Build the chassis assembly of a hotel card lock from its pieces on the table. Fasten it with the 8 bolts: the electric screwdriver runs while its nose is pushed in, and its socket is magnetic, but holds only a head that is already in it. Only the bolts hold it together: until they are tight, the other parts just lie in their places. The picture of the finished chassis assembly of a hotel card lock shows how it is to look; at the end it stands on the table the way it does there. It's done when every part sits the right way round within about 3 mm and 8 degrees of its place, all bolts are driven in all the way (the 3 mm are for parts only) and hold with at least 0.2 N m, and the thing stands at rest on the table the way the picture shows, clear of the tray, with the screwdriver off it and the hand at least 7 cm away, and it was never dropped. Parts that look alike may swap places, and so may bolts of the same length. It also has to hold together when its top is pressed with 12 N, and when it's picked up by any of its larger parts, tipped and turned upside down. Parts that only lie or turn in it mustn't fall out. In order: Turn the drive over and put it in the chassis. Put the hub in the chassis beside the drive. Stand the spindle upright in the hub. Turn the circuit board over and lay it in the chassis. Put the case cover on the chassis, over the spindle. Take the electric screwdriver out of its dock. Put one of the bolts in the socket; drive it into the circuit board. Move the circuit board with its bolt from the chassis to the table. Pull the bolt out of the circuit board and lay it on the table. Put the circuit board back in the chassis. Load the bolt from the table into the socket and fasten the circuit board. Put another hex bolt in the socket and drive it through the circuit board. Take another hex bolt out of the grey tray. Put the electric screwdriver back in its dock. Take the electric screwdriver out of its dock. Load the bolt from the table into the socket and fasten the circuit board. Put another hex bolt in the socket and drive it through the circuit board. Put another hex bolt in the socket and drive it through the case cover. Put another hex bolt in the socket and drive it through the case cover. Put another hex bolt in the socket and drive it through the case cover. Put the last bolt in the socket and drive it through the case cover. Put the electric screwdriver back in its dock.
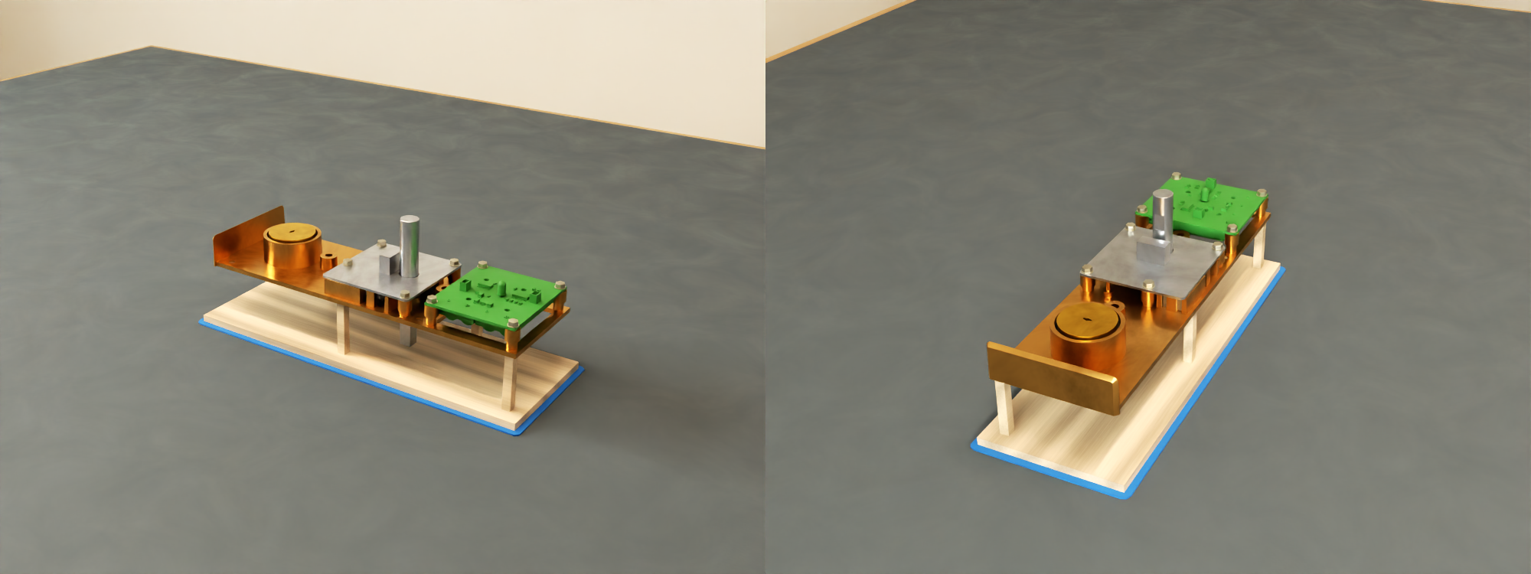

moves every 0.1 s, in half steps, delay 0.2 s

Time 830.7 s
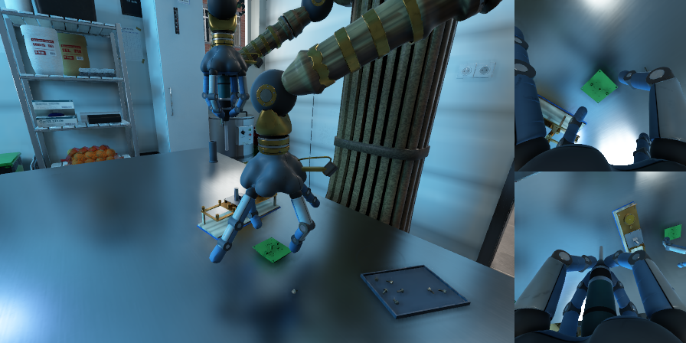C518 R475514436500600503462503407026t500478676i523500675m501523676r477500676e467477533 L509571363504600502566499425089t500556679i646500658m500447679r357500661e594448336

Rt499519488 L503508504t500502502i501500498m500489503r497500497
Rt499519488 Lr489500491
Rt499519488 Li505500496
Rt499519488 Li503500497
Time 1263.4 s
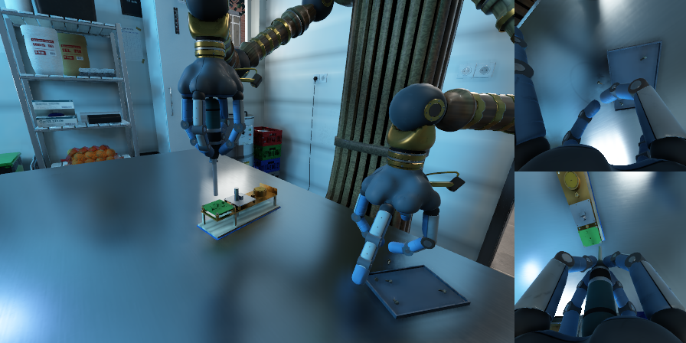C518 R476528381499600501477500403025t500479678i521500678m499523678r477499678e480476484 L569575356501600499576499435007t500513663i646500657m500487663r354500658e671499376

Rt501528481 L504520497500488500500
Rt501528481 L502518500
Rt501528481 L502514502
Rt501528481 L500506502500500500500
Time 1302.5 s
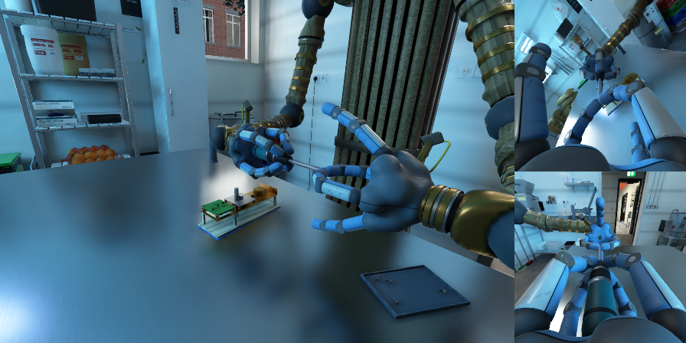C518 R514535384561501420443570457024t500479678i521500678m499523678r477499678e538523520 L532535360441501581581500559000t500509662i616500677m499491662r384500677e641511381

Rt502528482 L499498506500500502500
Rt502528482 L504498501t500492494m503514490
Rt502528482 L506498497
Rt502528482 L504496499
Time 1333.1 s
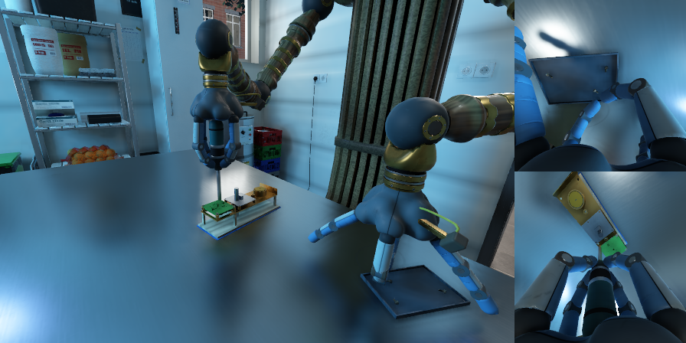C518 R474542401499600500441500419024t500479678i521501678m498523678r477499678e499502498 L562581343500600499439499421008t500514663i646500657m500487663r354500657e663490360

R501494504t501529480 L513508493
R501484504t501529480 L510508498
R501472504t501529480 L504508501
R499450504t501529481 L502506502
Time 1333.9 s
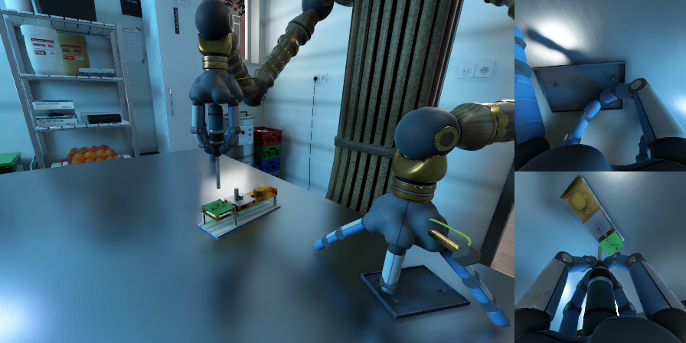C518 R474530401499600500441499419025t500479678i520501678m498523678r477498678e494497497 L565584341500600500439499421008t500514663i646500657m500487663r354500657e664490361

R499492504t501529481
Rt501529481r539501472
R501496504500500498500t501529481m501462472
Rt501529481
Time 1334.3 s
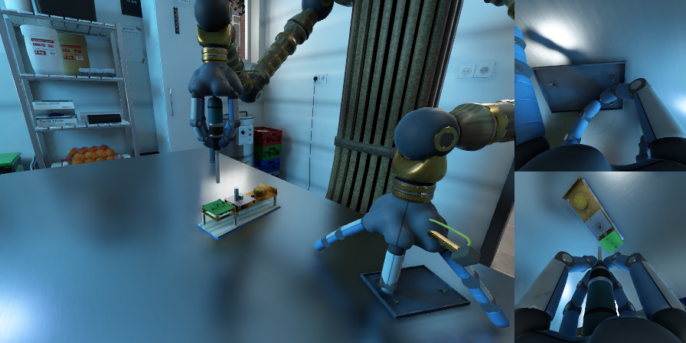C518 R474528401499600500441500419025t500479678i520501678m498523678r477498678e491495498 L565584341500600500439499421008t500514663i646500657m500487663r354500657e664490361

Rt501529481i462500471
Rt501529481
Rt501529481
Rt501529481
Rt501529481
Rt501529481
Rt501529481
Rt501529481
Rt501529481
Rt501529481
Rt501529481
Rt501529481
Rt501529481
Rt501529481r539501472
Rt501529481
Rt501529481
Rt501529481
Rt501529481 Lt500497500m500503500
Rt501529481 Lt500494500m500505500
Rt501529481 Lm500506500
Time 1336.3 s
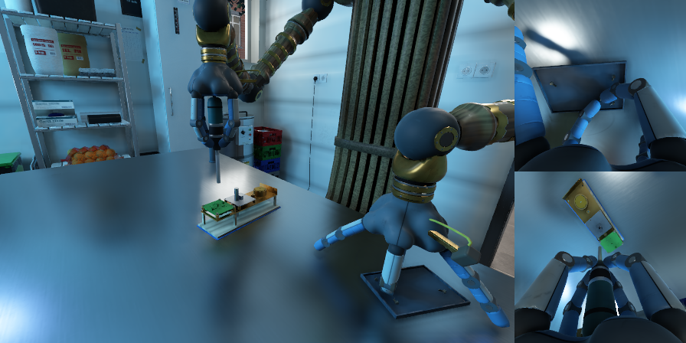C518 R474528401500600500441500419025t500479678i520501678m498523678r477499678e491495498 L565584341500600499439499421007t500514663i646500657m500487663r354500657e664490361

Rt501529480 Lm500503499
Rt501529480 Lt500500499i498500502m500502498r502500502
Rt501529481m501462472 Lt500500498i496500503r504500503
Rt501529481r539502472 Li496500504m500501498r504500504
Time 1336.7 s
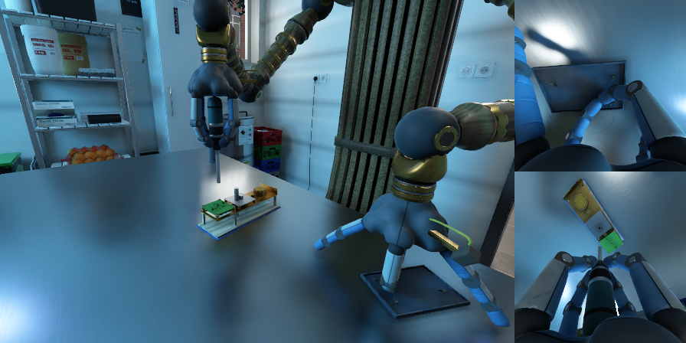C518 R474528401500600500441500419025t500479678i520501678m498523678r477499678e491495498 L565584341500600499439499421000t500509664i646500657m500490664r354500657e664490361

Rt501529481 Li497500503r503500503
Rt501529481 Li498500502r503500502
Rt501529481 L501492504i500500499r501500500
Rt501529481 L501488504i501500499r501500500
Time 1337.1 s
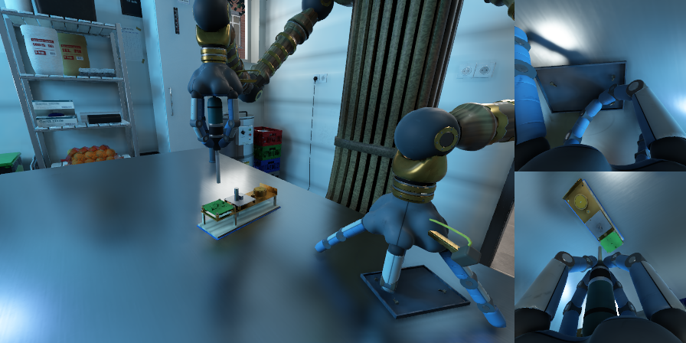C518 R474528401500600500441500419025t500479678i521501678m498523678r477499678e491495498 L565584341500600500439499421000t500510663i642500661m500490663r358500661e664490361

Rt501529481 L500490502i499500500
Rt501529481 Lr501500501
Rt501529481
Rt501529481
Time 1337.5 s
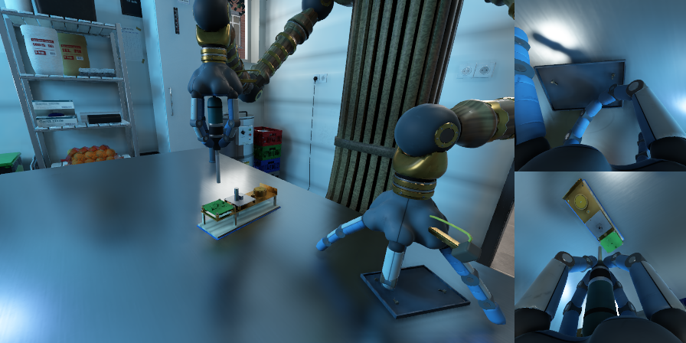C518 R474528401500600500441500419025t500479678i521501678m498523678r477499678e491495498 L565583341500600499439499421000t500510663i640500662m500490663r360500662e665489360

Rt501529481
Rt501529481
Rt501529480
Rt501529480 Lm500501500
Rt501529481
Rt501529481i462500471
Rt501529481
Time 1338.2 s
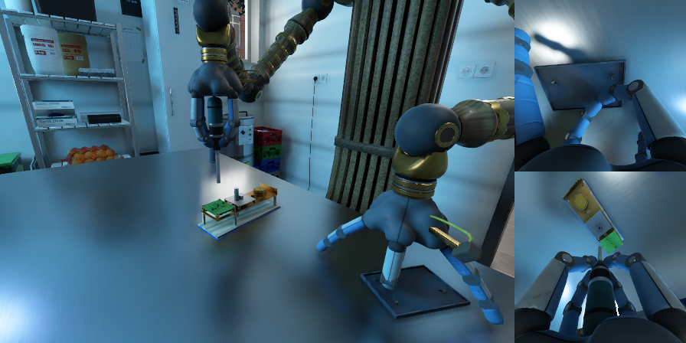C518 R474528401500600500441500419025t500479678i521501678m498523678r477499678e491495498 L565583341500600499439499421000t500510663i640500662m500490663r360500662e665489360

Rt501529480
Rt501529480 L500492502m500501499
Rt501529480 L498488498
Rt501529481 L489486486
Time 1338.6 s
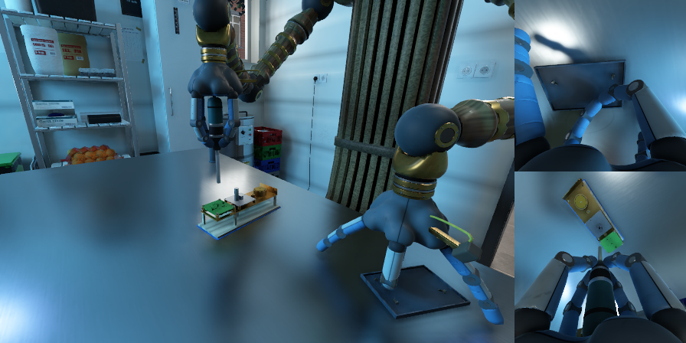C518 R474528401500600500441500419025t500479678i521501678m498523678r477499678e491495498 L565582341500600499439499421000t500510663i640500662m500490663r360500662e665489360

Rt501529481 L478486472
Rt501529480 L468492459e460498481
Rt501529480m501462472 L459496449
Rt501529480 L457498447
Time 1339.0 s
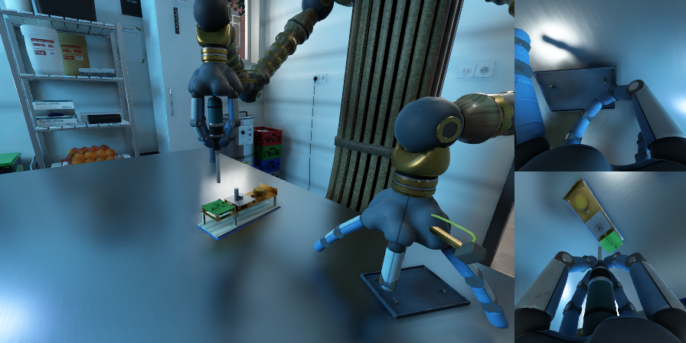C518 R474528401500600500441500419025t500479678i521501678m498523678r477499678e491495498 L560580335500600500439500421000t500510663i640500662m500490663r360500662e659488357

Rt501529481 L457496447498500502500
Rt501529481 L459496447
Rt501529480 L459498449
Rt501529480 L468506459
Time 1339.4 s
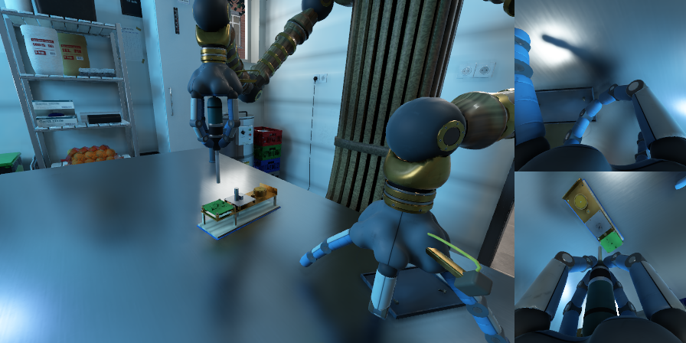C518 R474528401500600500441500419025t500479678i521501678m498523678r477499678e491495498 L551580323500600500439500421000t500510663i640500662m500490663r360500662e648486352

Rt501529480 L479512474
Rt501529480 L489514488
Rt501529480 L498514498
Rt501529480 L503510504t500499500
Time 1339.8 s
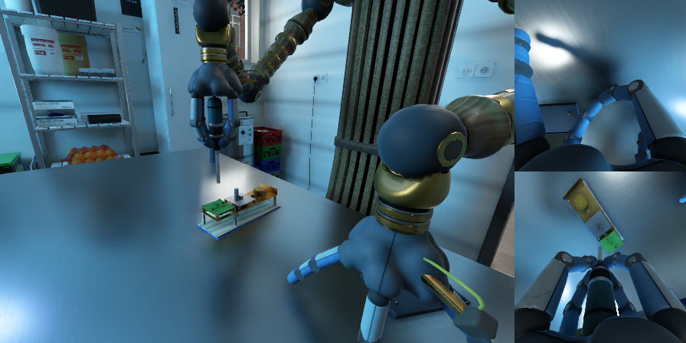C518 R474528401500600500441500419025t500479678i521501678m498523678r477499678e491495498 L545583316499600500439500421000t500510663i640500662m500490663r360500663e640485350

Rt501529480 L503506504
Rt501529480
Rt501529480
Rt501529480
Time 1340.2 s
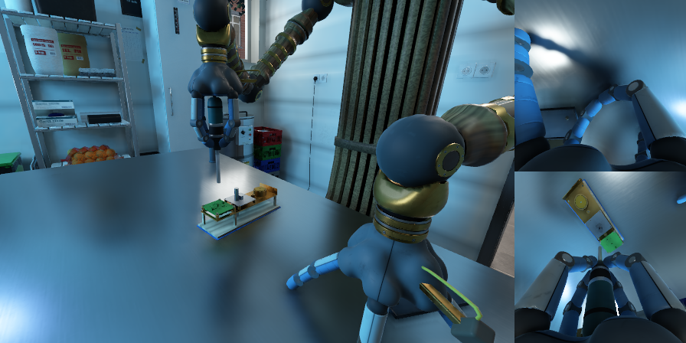C518 R474528401500600500441500419025t500479678i521501678m498523678r477499678e491495498 L545585316499600500439499421000t500510663i640500662m500490663r360500663e640485350

Rt501529480 Lt500501500m500499500
Rt501529480 Lt500502500
Rt501529480m502462472 Lt500503500m500497500
Rt501529480 L500498502t500503500m500497500
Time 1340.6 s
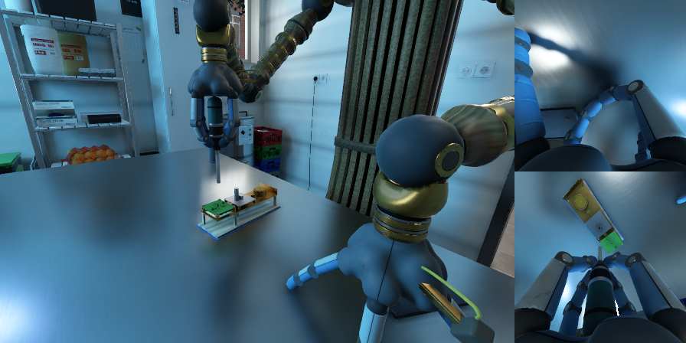C518 R474528401500600500441500419025t500479678i521501678m498523678r477499678e491495498 L545585316499600500439499421001t500511663i640500662m500490663r360500663e640486350

Rt501529480 Lt500503500i502500499m500497500r498500498
Rt501529481 Li504500497r496500497
Rt501529481 Li504500497r495500496
Rt501529480 L499496504i503500497r496500497
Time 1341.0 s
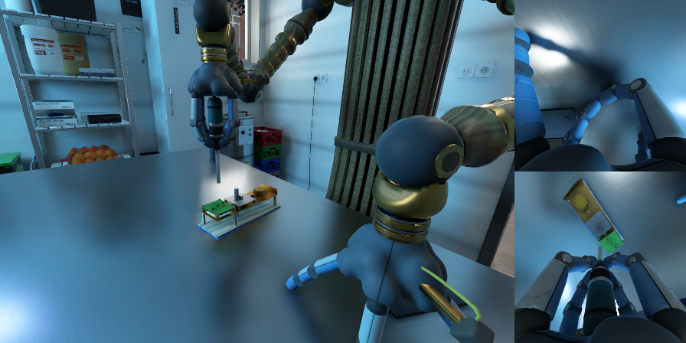C518 R474528401500600500441500419025t500479678i521501678m499523678r477499678e491495498 L545585316499600500439499421008t500514663i642500661m500486663r359500661e640486350

Rt501529480 L497492505
Rt501529480 L495490507i502500499
Rt501529480 L493490507
Rt501529480 L490492510
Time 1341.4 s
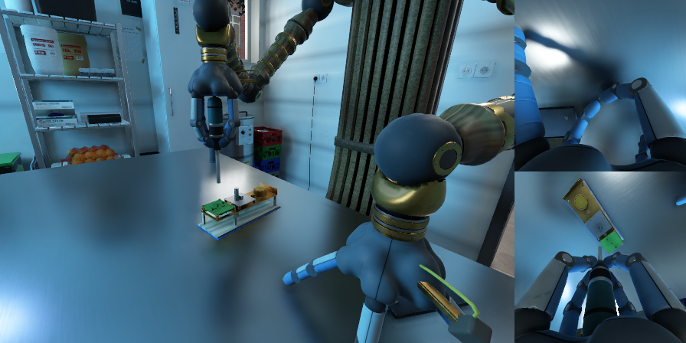C518 R474528401500600500441500419025t500479678i521501678m499523678r477499678e491495498 L545584317499600499439499421009t500514663i645500658m500486663r355500658e640485350

Rt501529480 L488494512
Rt501529480 L490496512
Rt501529480 L495496507
Rt501529480 L499496504
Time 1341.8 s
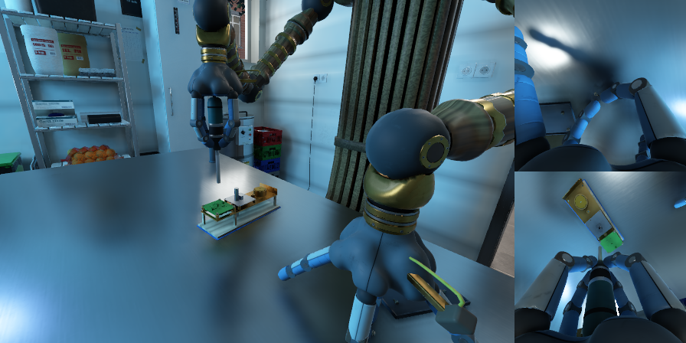C518 R474528401500600500441500419025t500479678i521501678m499523678r477499678e491495498 L542583318499600499439499421009t500514663i646500658m500486663r355500658e638485350

Rt502529480
Rt502529480
Rt502529480
Rt502529480
Rt502529480
Rt502529480
Rt502529480
Rt502529480
Rt502529480m501462472
Rt502529480
Rt502529480
Rt502529480
Rt502529480
Rt502529480
Rt502529480
Rt502529480
Rt502529480
Rt502529480
Rt502529480
Rt502529480
Rt502529480
Rt502529480
Rt502529480
Rt502529480
Rt502529480
Rt502529480
Rt502529480
Rt502529480
Rt502529480
Rt502529480
Rt502529480
Rt502529480 L502500502
Rt502529480 L504504499
Rt502529480 L504508499
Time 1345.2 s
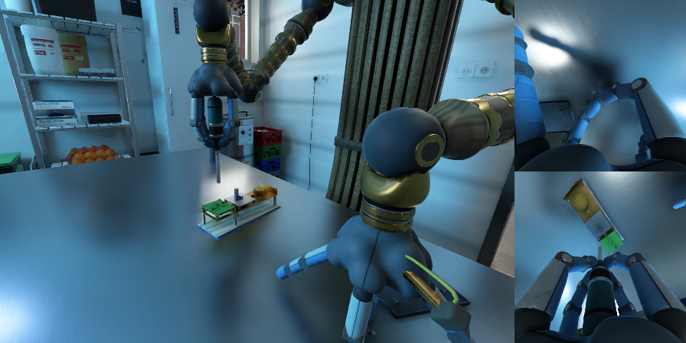C518 R474528401500600500441500419025t500479678i521501678m499523678r477499678e491495498 L542583318499600500439499421009t500514663i646500658m500486663r355500658e638485350

Rt502529480 L502508500
Rt502529480 L502506502
Rt502529480 L500504502
Rt502529480
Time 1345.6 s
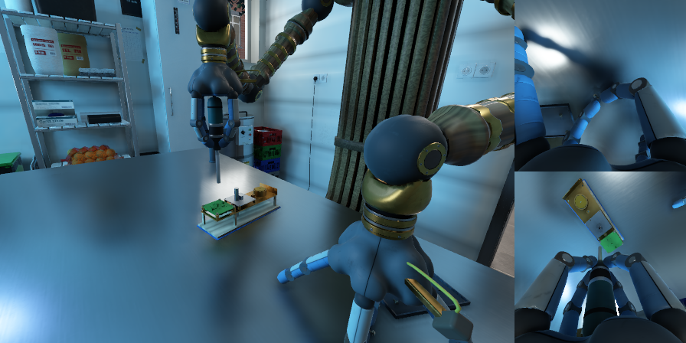C518 R474528401500600500441500419025t500479678i521501678m499523678r477499678e491495498 L543585318499600500439499421009t500514663i646500658m500486663r355500658e638486351

Rt502529480
Rt502529480 Lt500498501m500502501
Rt502529480 Lt500496501m500504501
Rt502529480 Lt500496501
Rt502529480 Lt500495500m500505500
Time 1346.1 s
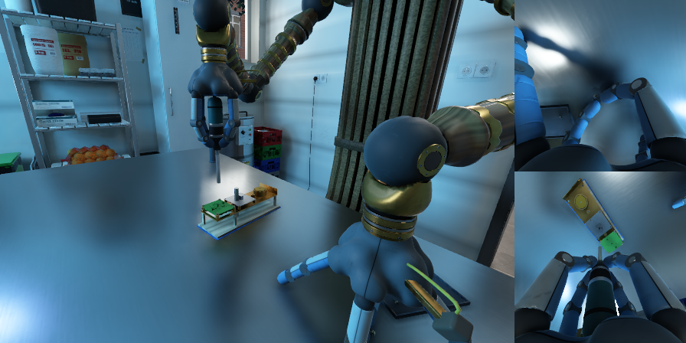C518 R474528401500600500441500419025t500479678i521501678m499523678r477499678e491495498 L542585318499600499439499421006t500513662i646500658m500487662r355500658e638486351

Rt502529480 Lt500495500m500505500
Rt502529480 Lt500499499i499500501m500502498
Rt502529480 Lt500497497i495500504m500506496r506500505
Rt502529480 L502498502t500496497i493500506r508500506
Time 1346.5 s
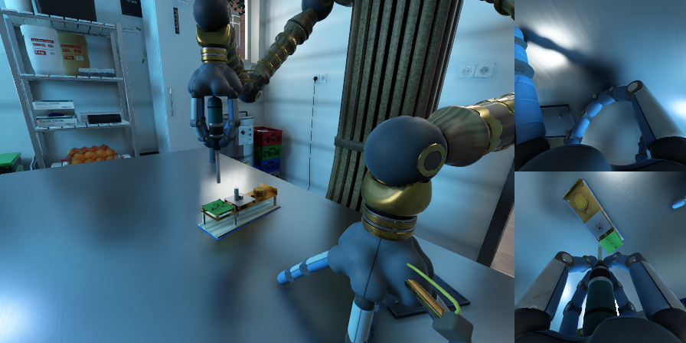C518 R474528401500600500441500419025t500479678i521501678m499523678r477499678e491495498 L542585318499600499439499421000t500508663i646500658m500492663r355500658e638486351

Rt502529480 L502492502i492500506m500506497r508500506
Rt502529480 L502490502i492500506r508500506
Rt502529480 L504488501i492500506m500506496r508500506
Rt502529480 L506490499i492500505r508500505
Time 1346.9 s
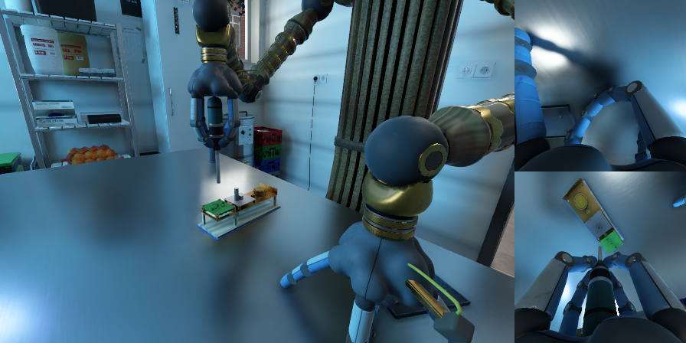C518 R474528401500600500441500419025t500479678i521501678m499523678r477499678e491495498 L543585318499600500439499421000t500507662i638500664m500492662r363500664e638486350

Rt502529480 L506492499i492500505r508500505
Rt502529480 L506494499i492500505r508500505
Rt502529480 L506496499i492500505r508500505
Rt502529480 Li491500505r509500505
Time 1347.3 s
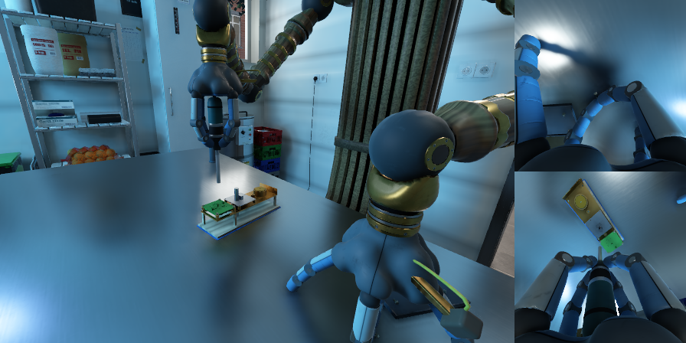C518 R474528401500600500441500419025t500479678i521501678m499523678r477499678e491495498 L544583317499600499439499421000t500507662i629500670m500492662r372500671e639485350

Rt502529480
Rt502529480
Rt502529480 L500500502r505500502
Rt502529480 Lt500499498i501500499m500503497r498500499
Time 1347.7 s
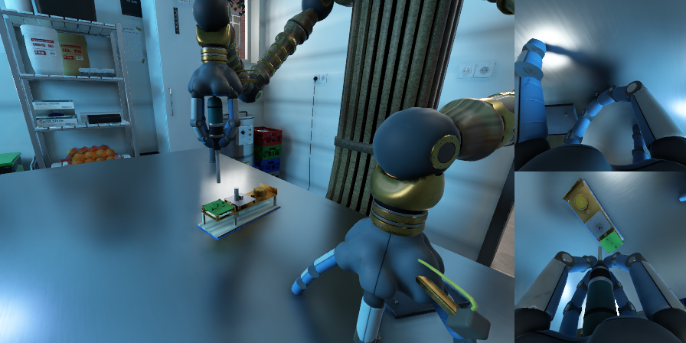C518 R474528401500600500441500419025t500479678i521501678m499523678r477499678e491495498 L544583316499600499439499421000t500507662i624500673m500492662r377500674e640485350

Rt502529480 Lt500504500i513500492m500497499r491500495
Rt502529480 Lt500507500i511500493m500493500r485500490
Rt502529481 Lt500506501i518500487r483500488
Rt502529481 Li513500490r485500488
Rt502529480 Lm500498501r490500492
Rt502529480 L499494506
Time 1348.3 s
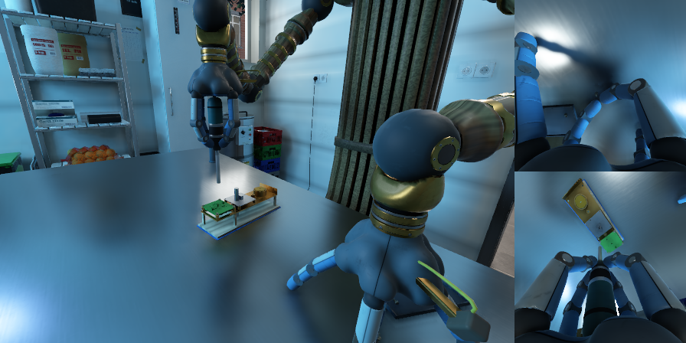C518 R474528401500600500441500419025t500479678i521501678m499523678r477499678e491495498 L544583316499600500439499421008t500514663i640500663m500486662r361500663e640485350

Rt502529480 L495492507
Rt502529481 L493492507
Rt502529481 L493492507
Rt502529480 L497494507
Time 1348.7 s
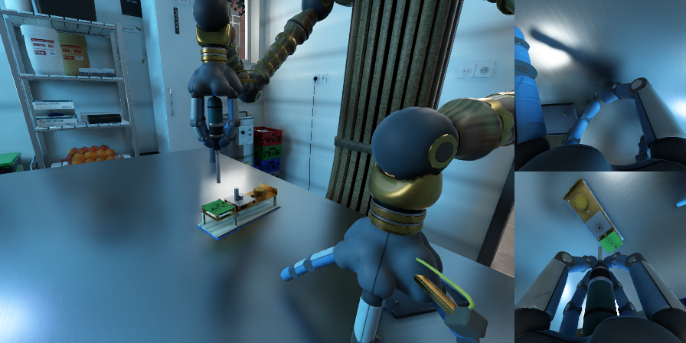C518 R474528401500600500441500419025t500479678i521501678m499523678r477499678e491495498 L544582317499600499439499421010t500515663i645500658m500485663r354500657e639485350

Rt502529480
Rt502529480
Rt502529481
Rt502529481
